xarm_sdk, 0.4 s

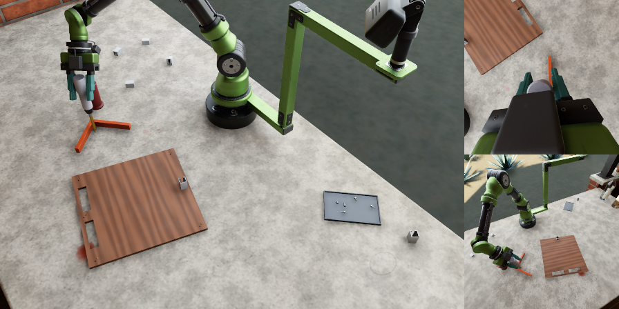R 408 -181 158, 38 43 -82, 77 -64 2, 39. Camera 659 857 970, -41 -54 -74, -79 61 0
arm.set_servo_cartesian([408.0, -181.0, 158.4, 178.9, -34.8, 50.7])
arm.set_gripper_position(353)

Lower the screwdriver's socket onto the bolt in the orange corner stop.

arm.set_servo_cartesian([411.1, -169.3, 158.5, 178.9, -35.1, 50.7])
arm.set_gripper_position(263)
